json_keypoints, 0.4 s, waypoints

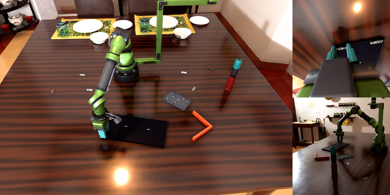R 486 -114 26, 0 0 -100, -97 26 0, 35. Camera 1111 41 865, -71 6 -70, 9 100 0
{"arm": {"points": [486.3, -113.5, 145.6, 512.3, -120.7, 25.5, 459.4, -106.8, 25.7]}}

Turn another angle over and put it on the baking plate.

{"arm": {"points": [485.9, -113.5, 140.6, 506.0, -119.4, 20.6, 465.8, -108.4, 20.6]}}
